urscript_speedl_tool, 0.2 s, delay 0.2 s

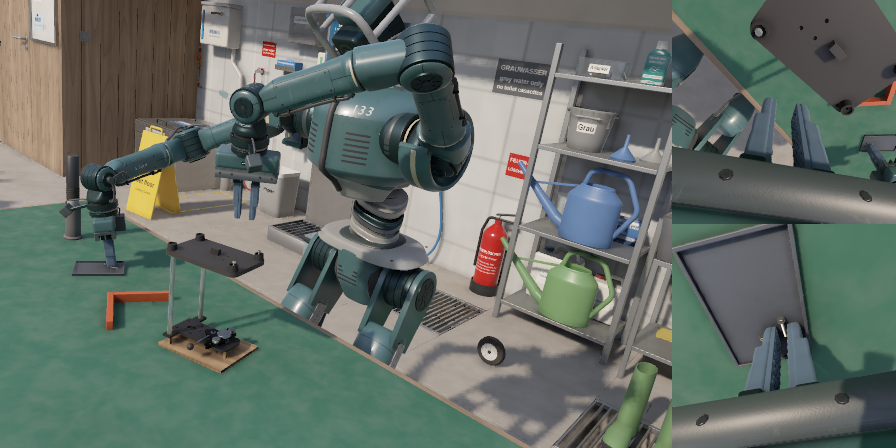R -480 570 1299, 14 99 4, -32 0 95, 9. L -130 318 1024, 0 99 17, -100 0 -2, 16. Base. Camera 1348, 4 30 95, 99 -13 0

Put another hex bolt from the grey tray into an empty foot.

speedl(in_tool([0.001, -0.001, 0.003, 0.00, 0.00, 0.00]), a=5) # right
rq_move(234) # right
speedl(in_tool([-0.201, 0.094, 0.002, -0.08, 0.24, -0.71]), a=5) # left
rq_move(218) # left
set_base([0.000, 0.000, 0.00])
